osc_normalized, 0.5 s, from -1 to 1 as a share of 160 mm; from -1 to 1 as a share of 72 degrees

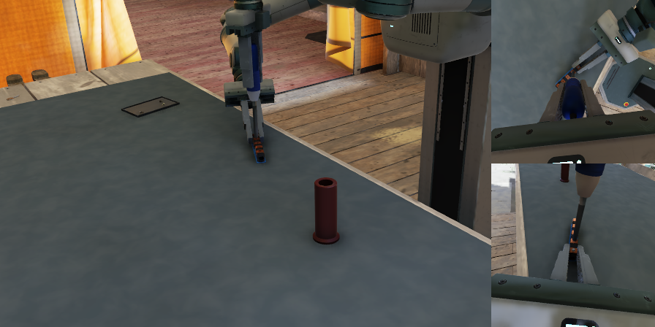R 589 -47 21, 36 76 -54, 91 -42 0, 16. L 601 -24 175, 0 0 -100, -86 -50 0, 33. Base. Camera 1254 1118 573, -43 -80 -42, -86 50 -6

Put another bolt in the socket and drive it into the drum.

[-0.005, 0.001, -0.007, 0.000, 0.000, 0.000, 0.83, 0.005, 0.008, -0.007, 0.000, 0.000, 0.000, 0.64, 0.000, 0.000, 0.000]
